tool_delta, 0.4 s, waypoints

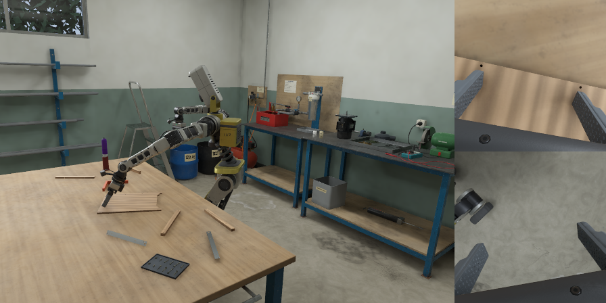R -357 527 2438, 0 100 0, -75 0 67, 110. L -616 685 1575, -49 87 -9, -18 0 98, 110. Base. Camera 708, 1 25 97, 100 -3 0

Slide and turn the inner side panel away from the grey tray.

R500500500 L511494478502498494500 B500500500
